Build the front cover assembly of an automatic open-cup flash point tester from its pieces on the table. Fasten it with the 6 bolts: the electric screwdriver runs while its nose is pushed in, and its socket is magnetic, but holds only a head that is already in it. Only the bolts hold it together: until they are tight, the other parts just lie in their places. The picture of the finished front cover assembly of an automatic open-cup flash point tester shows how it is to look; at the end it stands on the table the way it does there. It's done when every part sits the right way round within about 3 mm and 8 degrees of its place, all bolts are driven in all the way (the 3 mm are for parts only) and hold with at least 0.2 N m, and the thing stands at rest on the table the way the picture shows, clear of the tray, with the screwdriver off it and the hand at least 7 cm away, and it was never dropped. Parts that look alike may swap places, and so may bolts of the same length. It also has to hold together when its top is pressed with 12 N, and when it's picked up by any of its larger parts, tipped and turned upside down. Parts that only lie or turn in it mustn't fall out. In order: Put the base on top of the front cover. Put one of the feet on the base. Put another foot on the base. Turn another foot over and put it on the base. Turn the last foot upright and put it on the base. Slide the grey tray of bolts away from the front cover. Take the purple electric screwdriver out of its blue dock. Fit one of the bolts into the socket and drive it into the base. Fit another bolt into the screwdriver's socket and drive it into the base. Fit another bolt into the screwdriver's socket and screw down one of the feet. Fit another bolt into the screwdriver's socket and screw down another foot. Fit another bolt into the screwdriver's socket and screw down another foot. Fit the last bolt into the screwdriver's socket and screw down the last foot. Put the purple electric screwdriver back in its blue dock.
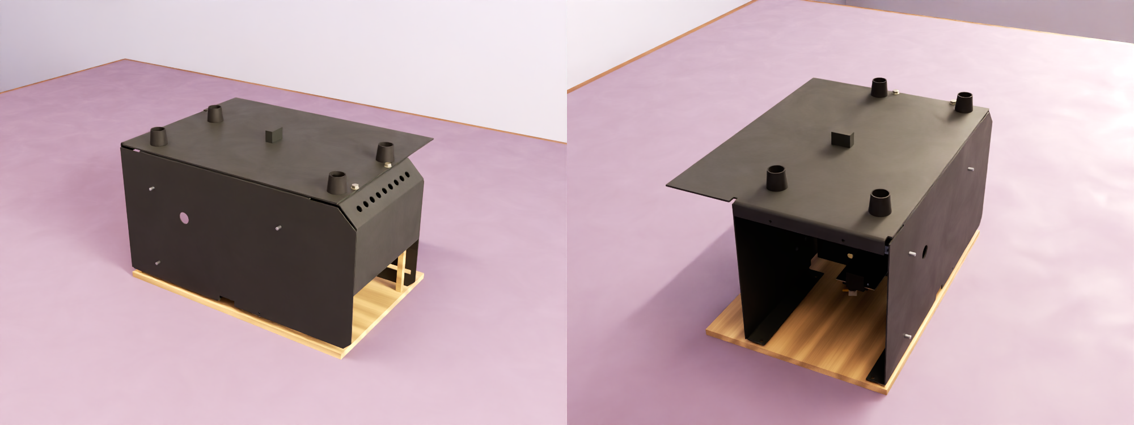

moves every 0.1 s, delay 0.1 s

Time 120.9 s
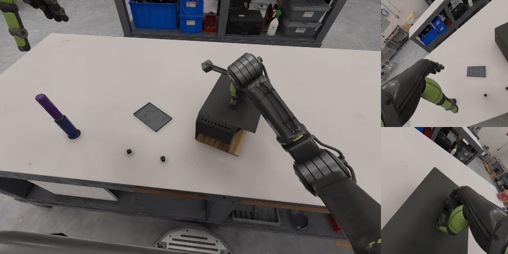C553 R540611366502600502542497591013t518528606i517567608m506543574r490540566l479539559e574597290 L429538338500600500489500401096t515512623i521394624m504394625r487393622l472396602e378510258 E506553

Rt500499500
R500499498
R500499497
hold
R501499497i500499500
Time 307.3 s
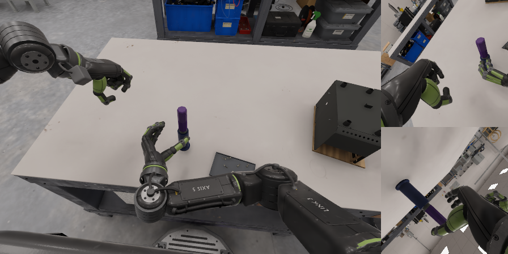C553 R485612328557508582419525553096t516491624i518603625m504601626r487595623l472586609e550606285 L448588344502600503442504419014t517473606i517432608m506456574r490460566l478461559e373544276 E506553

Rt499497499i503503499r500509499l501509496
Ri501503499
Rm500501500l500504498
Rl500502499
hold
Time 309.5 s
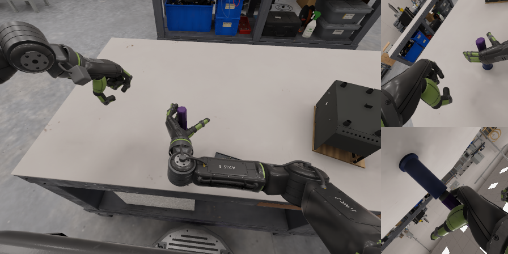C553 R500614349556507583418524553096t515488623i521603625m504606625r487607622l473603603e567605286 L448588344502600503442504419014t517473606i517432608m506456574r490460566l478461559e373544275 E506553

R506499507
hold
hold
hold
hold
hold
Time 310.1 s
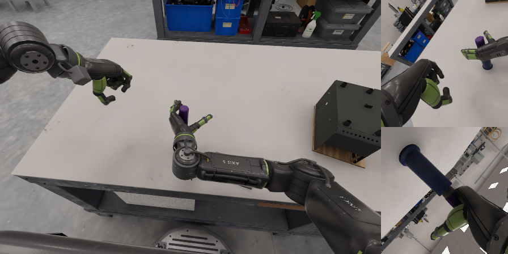C553 R502614352556508583418524553096t515488623i521603625m504606625r487607622l473603603e569604286 L448588344502600503442504419014t517473606i517432608m506456574r490460566l478461559e373544275 E506553

Rt500501500i501500500
Rt504513503i500475502m500488501r500496501l499501499
Rt512540502i500444485m501455489r500474500l500488505
Rt514562490i499438455m501439464r502435475l504454502
Rt514558482i499465440m501449444r503436448l506435475
Rt508541478i500494455r503460442l505450450
Rt505520485i500504478m500495473r501492460l501479451
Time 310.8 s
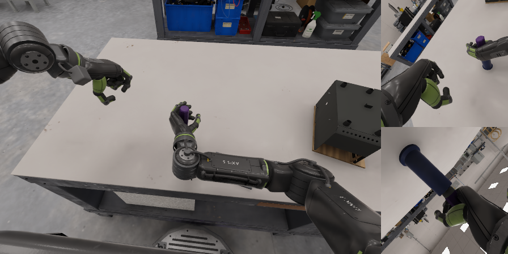C553 R502614352556508583418523553000t532551614i520538576m505541582r490538586l478544595e569604286 L448588344502600503442504419014t517473606i517432608m506456574r490460566l478461559e373544275 E506553

Rt501508492i500504492l500500475
Rt499505495i500504493m500501492r500503490l500503486
Rt499505496i500504492m501502492r500504489l501502488
Rt501503498m501503492r500505490l501503487
Ri501505492m501503492r499505489l501503486
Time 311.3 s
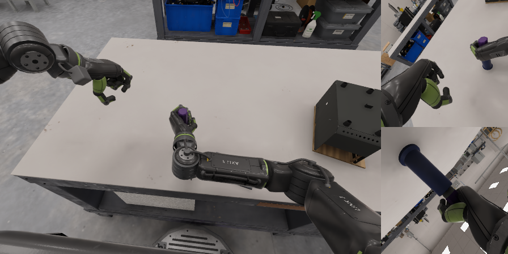C553 R502614352556507582419523553000t534563603i520540569m505538570r491534568l478535567e568604286 L448588344502600503442504419014t517473606i517432608m506456574r490460566l478461559e373544275 E506553

R502494498t500502499i501505491m500503491r499506488l501504485
R502488498m500504491l501505484
R501484498i501506490m500504490r499507487l501505483e500492506
R501483498r499507486
R500479499i501507490m500505489r499508486l501505482
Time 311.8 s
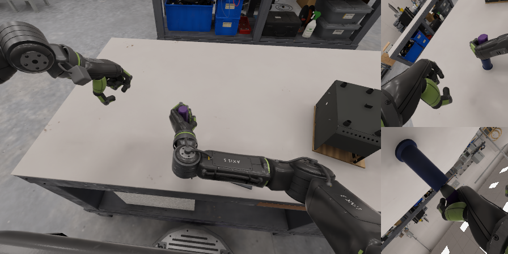C553 R502610352556507583419524553000t534564603i520539568m505538569r490534567l478535566e569602288 L448588344502600504442504419014t517473606i517432608m506456574r490460566l478461559e373544275 E506553

R500475500499500500500i500507489r499508485
R499469498m500506489l501505482
R500465498m500506488l501504481
R500464498m500507488r500508485
R501465499l501504480e495485512
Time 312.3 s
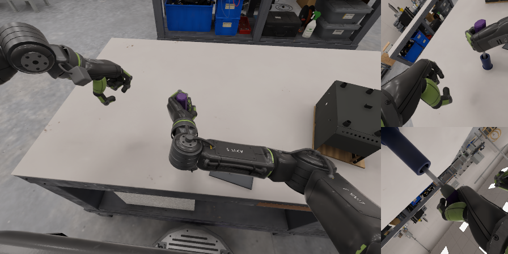C553 R502595352556507583418524553000t534564603i520539567m505538568r490534566l477535565e567597292 L448588344502600503442504419014t517473606i517432608m506456574r490460566l478461559e373544275 E506553

R501471499r500508484
R501478499
R501487499l501505480
Rr499509484
Rr499509483
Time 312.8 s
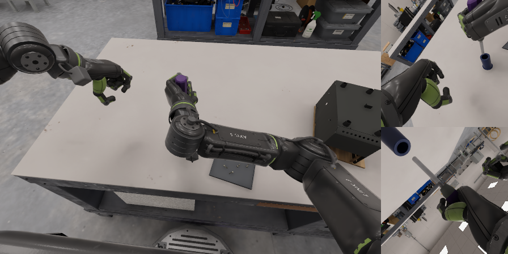C553 R502584352556508583418524553000t534564603i520539567m505537568r491533566l478534565e566592296 L448588344502600503442504419014t517473606i517432608m506456574r490460566l478461559e373544275 E506553

hold
Ri501507490m500508488
Rr499509483
hold
hold
hold
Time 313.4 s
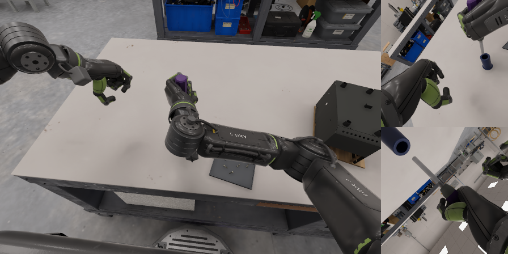C553 R502584352556507583419524553000t535564603i520538567m506537568r490533565l478534565e566592295 L448588344502600503442504419014t517473606i517432608m506456574r490460566l478461559e373544275 E506553

hold
hold
hold
hold
Rr498509483
hold
hold
hold
Rr499509482l502505480
hold
hold
Ri500508490m500508488
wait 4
Rl501505480
hold
Rm499508488
Rl500505480
Rl500505481
Rr499509483l500505480
Rl501505481
hold
Rm500508488
Rl500505480
Rl500505481
Rl500505480
Ri501508491l501505481
hold
hold
Rl500505480
Rl500505481
Ri500508491l500505480
Rl501505481
Rl501505480
Rl501505481
Rl500505480 E497499
Rl500505481 E479496
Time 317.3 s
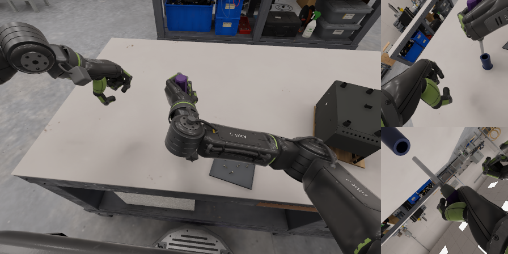C553 R502584352556507583419524553000t534564603i520539567m505537568r491532565l478533565e566592295 L448588344502600503442504419014t517473606i517432608m506456574r490460566l478461559e373544275 E506553

Rl500505480 E449489
Rl501505481 E418483
Rl501505480 E399479
Rl501505481 E400479
Rl500505480 E422483
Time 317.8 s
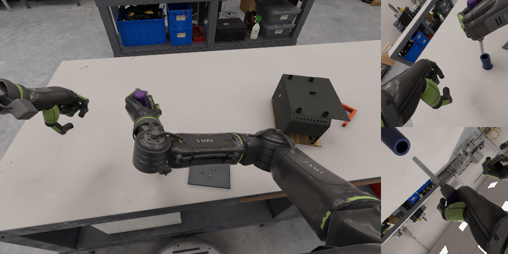C549 R460585344524507597405524521000t534564603i520539567m505537568r491532565l478533565e540594314 L412589319501600504473504404014t517473606i517432608m506456574r490460566l478461559e366545228 E486549

hold
hold
Rl501505481
Rl501505480
Rl501505481
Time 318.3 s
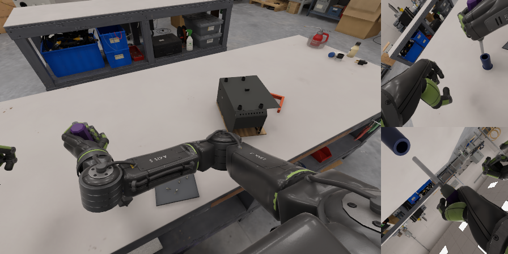C546 R437586333503507600403524501000t534564603i520539567m505537568r491532565l477533565e521595320 L395590298500600504494504400014t517473606i517432608m506456574r490460566l478461559e369546200 E474546

Rl500505480
Ri501508491
hold
Rl501505481
Rl501505480
Rr499510484l501505481
Rm500508489l501505480
hold
Rl500505480
Rl500505481
Rl500505480
hold
Ri500508491r498509484
Rl501505481
Rm499508489l501505480
Rl501505481
Rl500505480
hold
hold
Rl501505481
Rl501505480
Rl501505481
Rm500508489l501505480
Ri501508491l501505481
Rr499510484l501505480
hold
Rl500505480
Rl500505481
Rl500505480
Rl501505481
Rl501505480
Rl501505481
Rl500505480
Rl500505481
Rl500505480
Rl501505481
Rl501505480
Rl501505481
Rl500505480
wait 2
Rl501505481
Ri500508491l501505480
Rl501505481
Rl500505480
hold
R504498500501500500500
R511498501504499499500l501505481
R520498502508498497500l501505480 L504500500500502500500t500495500i500505500
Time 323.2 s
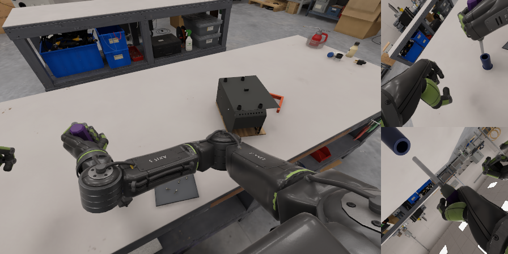C546 R438586333503506600403525501000t534564603i520539567m505537568r491532565l477533565e523595321 L395590298500600504494504400014t517473606i517432608m506456574r490460566l478461559e369546200 E474546

R530499503512497496500l501505481 L511504503500505500500
R535499504515496495500l501505480 L519509506500509500500i500505500
R536499504517495495500 L526513508500513500500i500503500e499498516
R535498504517495495500i501508491e542490511 L531515509500516500500t500499500
R534499504516496494500 L533517510500517500500t500502499i500502499
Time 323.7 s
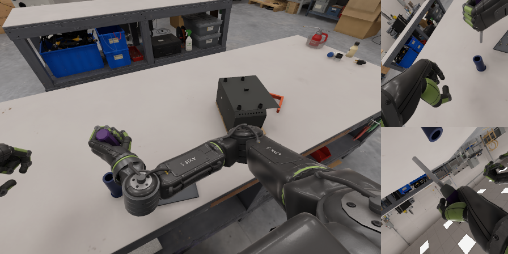C546 R452585335495482598405532501000t534564603i520539567m505537568r491532565l478533565e539593326 L402594300501600504481504402007t517469606i518437608m506456574r490460566l478461559e369546204 E474546

R534500504516496495500l500505480 L534519511500517500500t501499499i501504498m500500498r500500498l501500499
R533502502516496495500l500505481 L533519512501517500500t501497498i501505497m500500497r500500497l501500497
R532504500516496495500l500505480 L532518512501518500500i501504499m500500497r500500497
R530505497517496495500l501505481e539489495 L532517511500518500500t499500501i499498501m500500502r500500502l500500502
R528507495517496494500r499510484 L533516511500517500500i499496502m500500502r500500502l500500502
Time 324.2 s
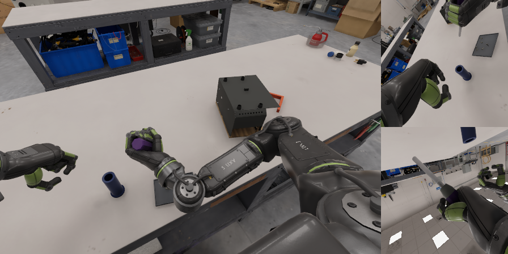C546 R471585335483451585409541505000t535564603i520539567m505537568r491532565l477533565e568586326 L421606307502600503447504415002t518466605i519442606m506456571r490460563l479460557e369548223 E474546

R525508493515495494500 L534516511500517500500m500500502
R524511491514493493500l500505480 L533516510500517500500m500500502r500500501l500500501e509508534
R522513486513491491500l500505481 L532517510501517500500
R519516482511490490500 L532518511501517500500m500500501
R516519478511490490500 L532518511500517499500
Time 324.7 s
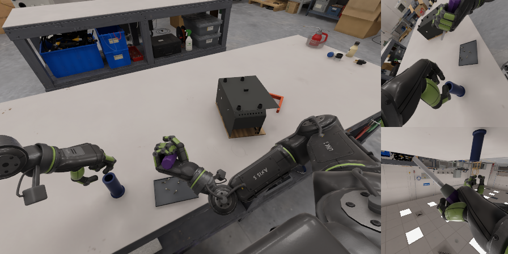C546 R482591330466434568414551507000t535564603i520539567m505537568r491532565l477533565e582582321 L437615313502600503424504435005t517467606i518438608m506457574r490460566l479461559e373553238 E474546

R514521476511490490500l501505480 L532517511500517499500
R512523473511489490500l501505481e512496494 L532518510501517500500e520515532
R510524471511489490500l501505480 L532518510501517500500
R510523471512490490500l500505481 L532518510500517500500
R510523471512490490500e510501491 L533517510500517500500
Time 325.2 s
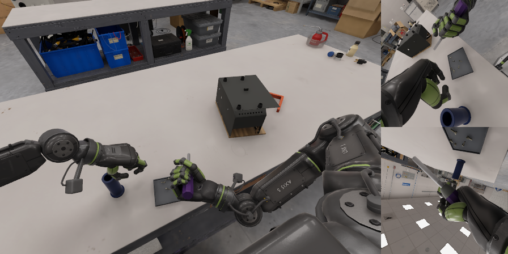C546 R489604313440432542426567502000t535564603i520539567m505537567r491532565l478533565e592579316 L457626320504600501406504466005t517468606i518438608m506457574r490460566l479461560e386563259 E474546

R511524471511490490500 L533517510501517500500
R512525469511490490500e513503487 L533517510501517500500
R514527466512491489500i500508491l501505481 L532518511500517500500
R516528464512492488500 L532518511500517500500e541515525
R516526464511492488500e511502488 L531519510501517500500
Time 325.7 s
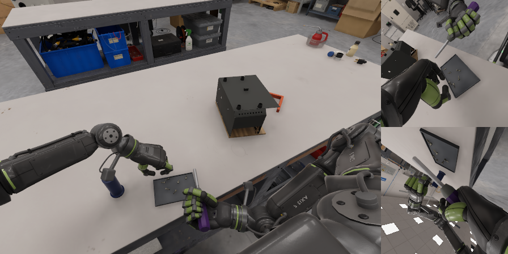C546 R495619295422439515439579506000t534564603i520539567m505537567r491532565l478533565e598581310 L475637326504600500400504498005t517468606i518438608m506457574r490460566l479461560e405573274 E474546

R517524464511491488500 L529517509501516500500
R518524465512491488500 L524512506501512500500
R517522468511492489500 L516506504501508500500
R513518474508494491500 L506503501500504500500
R508511482506496493500
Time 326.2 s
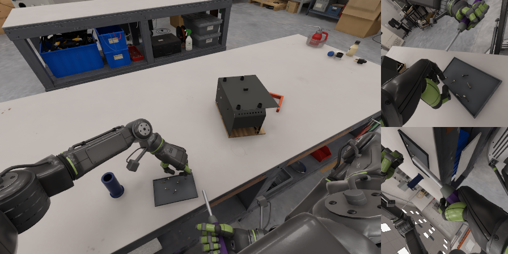C546 R503633278411454493454588515000t534564603i520539567m505537567r491532565l478533565e601582305 L487644330504600499402504521005t517468606i518438608m506457574r490460566l479461560e420578280 E474546

R503505491 L499499499
Ri501508491
hold
R499498499501499499500
Rl500505481
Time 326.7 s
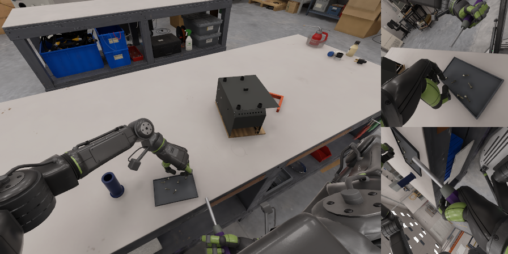C546 R506636273409460488458589518000t534564603i520539567m505537567r491532565l478533565e602582304 L488644330504600499402504522005t517468606i518438608m506457574r490460566l479461560e422578280 E474546

hold
R500499499
hold
hold
hold
hold
hold
Rr498510484l501505481
hold
hold
Rl501505480
Rl501505481
hold
hold
Rl500505480
Rl500505481
hold
hold
hold
Rl501505481
hold
Rr499510484
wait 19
Rl500505481
hold
hold
hold
hold
hold
hold
hold
Rl501505481
hold
hold
Rl501505480
Rl501505481
Ri500508492m500509490
hold
Rl500505480
Rl500505481
hold
hold
hold
Ri501508491m500508489l501505481
hold
hold
hold
hold
hold
hold
hold
L500501497
L500505493500501500500
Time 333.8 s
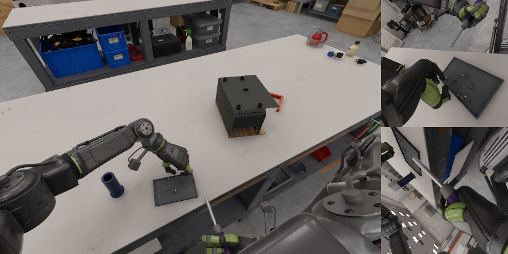C546 R506636273409460487459589518000t534564603i520539567m506537568r491532565l478533565e602582304 L488644330504600499402504522005t517468606i518438608m506457574r490460566l479461560e422578280 E474546

L499508491501502500500
L499509492
L499508495
L500507497
L500506499
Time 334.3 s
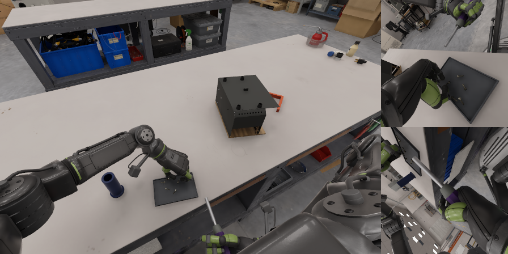C546 R506636273409461487459589518000t534564603i520539567m506537568r491532565l478533565e602582304 L488649327504600500403504523005t517468606i518438608m506457574r490460566l479461560e420581279 E474546

Rm499508489
Rl500505481
hold
hold
hold
hold
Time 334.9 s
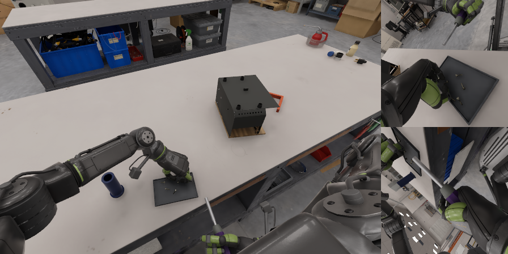C546 R506636273409460487459589518000t534564603i520539567m505537568r491532565l477533565e602582304 L488650327504600500403504523005t517468606i518438608m506457574r490460566l479461560e421582279 E474546

L499500499
L499502498
L500503498
Rr498510485l501505481 L500502499t500499500i500501500
Ri500508490 L500502499t501497499i501503499m500500499r500500499l500500499
Lt501494498i501505498m500500497r500500497l500500497
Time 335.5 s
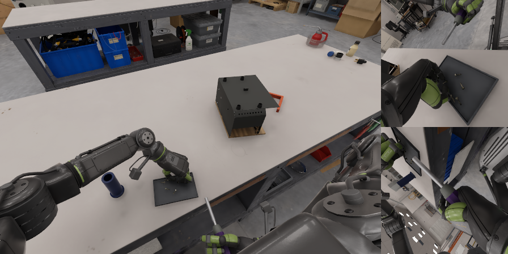C546 R506636273409461487459589518000t534564603i520539567m505537568r491532565l477533565e602582304 L488651327504600500403504523005t517467606i518438608m506457574r490460566l479461560e422583279 E474546

Rm500508489l501505480 Lt501493497i501506497
Rl501505481 Lt500495498m500500497r500500497l501500497
Li500503499m500500497r500500497l501499498
L499498499t499499500m500500497r500500497l501499498
Ri501508490 Lt500498500m500500497r500500497l500500498
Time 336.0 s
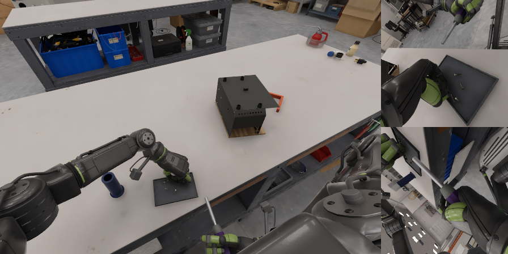C546 R506636273409460487459589518000t534564603i520539567m505537568r490532565l477533565e602582304 L488652327504600500403504523000t518460603i519445605m506457569r490460562l479460556e422583278 E474546

Li500502500m500500497r500500497l500500498
L500499499t500497500i500503500m500500497l500500498
Rm500508488r499510484l500505481 Lm500500497r500499497l500499498
Lt500498500i500501500m500500497l500499498
Ri501508491 Lt500498499i500502499m500499498
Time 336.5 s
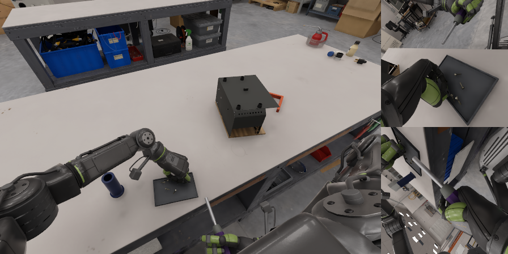C546 R506636273409460487459589518000t534564603i520539567m505537568r491532565l477533565e602582304 L488652327504600500403504523000t518460605i519446606m506457565r490460558l479460553e422583278 E474546

L501500499t500496499i500503499r499498499l500499499
L501501499m500499499
Rm500508489 L500502499i501504499
Rl501505481 Lt500496498r500499499
hold
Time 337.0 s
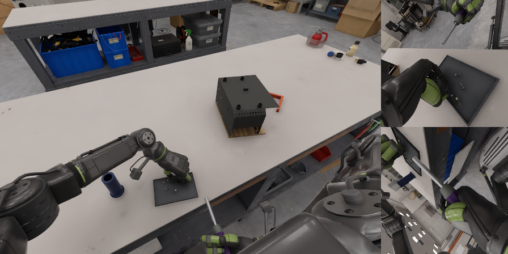C546 R506636273409460487459589518000t535564603i520539567m506537567r491532565l477533565e602582304 L488652328504600500403504523000t518459605i519446606m506455563r490458556l478458551e422583279 E474546

hold
hold
hold
Le504514495
L499501498
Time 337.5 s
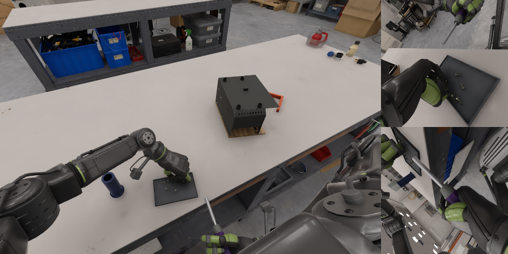C546 R506636273409460487459589518000t535564603i520539567m506537567r491532565l478533565e602582304 L488652328504600500403504524000t518459605i520446606m506455563r490457556l478458551e422585278 E474546

L499496498t500497499i500503499
L500491498i500502499
L500487499t500498500m500500501r500500501
Rm499508489 L500487498t500498499
Ri500508491 L500492498t500497499i500503499
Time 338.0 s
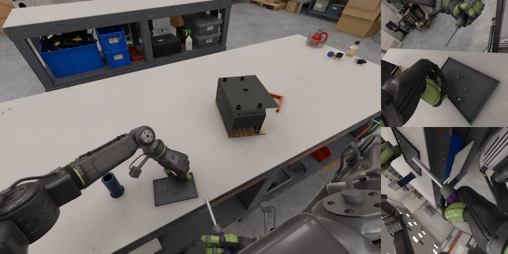C546 R506637273409460487459589518000t535564603i520539567m506537567r491532565l478533565e602582304 L488648327504600500403504523000t518459605i519446607m506455563r490457556l478458551e421585277 E474546

hold
hold
L500498499t501497499l500500501
hold
Rl500505481
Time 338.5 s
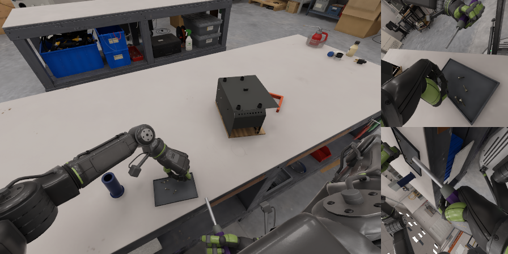C546 R506637273409460487459589518000t534564603i520539567m505537567r491532565l477533565e602582304 L488647327504600500403504523000t518459606i519446607m506455563r490457557l478458552e421584277 E474546

hold
Li501503498
hold
Ri501508491 Lm500500501
hold
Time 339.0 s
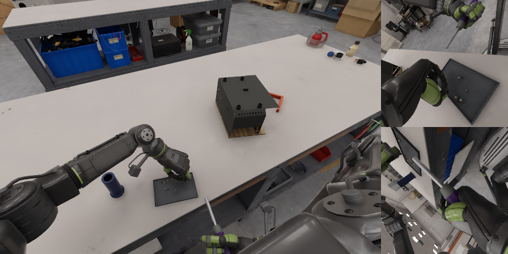C546 R506637273409460487459589518000t534564603i520539567m505537567r491532565l477533565e602582304 L488647327504600500403504523000t518459606i519446607m506455564r490457557l478458552e421584277 E474546

Rl501505481
R497499498 L499498497500499500500
R489500496 L499494490499496500500
R480501493500501499500m500508490 L499492484498492500500
R473502491500502499500 L499495483496488500500
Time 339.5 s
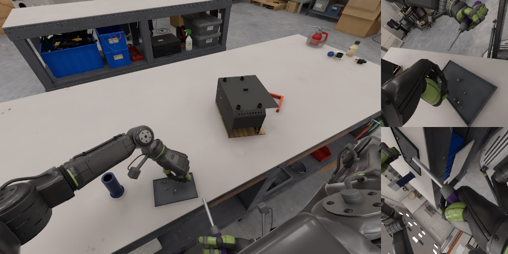C546 R501637272409461488459589518000t535564603i520539567m505537567r491532565l477533565e600586304 L488645323504600499402504517000t518459606i519446607m506455564r490457557l478458552e416584275 E474546

R470503490501503499500 L498499483495485500500
R469503491 L499501481495484500500e480498490
R470504492500502499500 L499502479496484500500
R473504492500502499500 L499503479496484500500
R478505494501502499500 L499504482496486499500
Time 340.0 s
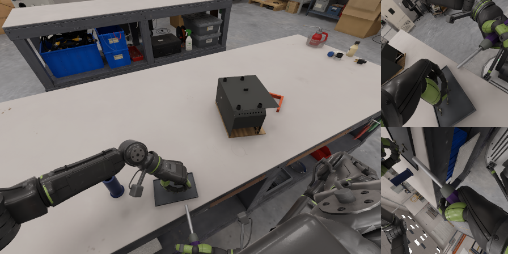C546 R486639268408461491460589520000t535564603i520539567m505537568r491532565l477533565e592597303 L488646314505600492401504490000t518459606i519446607m506455564r490457557l478458552e407583271 E474546

R486505499 L500506488497492499500
R493505503e492504504 L500507493498496500500t500498499
R498503503 L500504497
hold
hold
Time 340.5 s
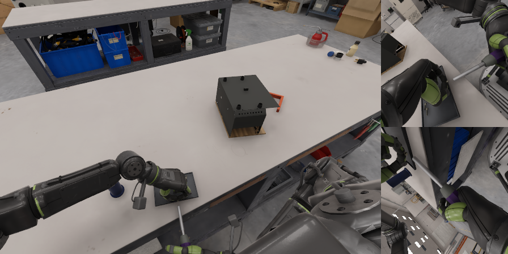C546 R481642269408461492460589521000t535564603i520539567m505537568r491532565l477533565e587602303 L488649310506599488402504478000t518459606i519446607m506455564r490457557l478458552e403585268 E474546

hold
hold
hold
R500499499500500500500
Rm500508489
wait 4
L500500499501500500500
L500502498
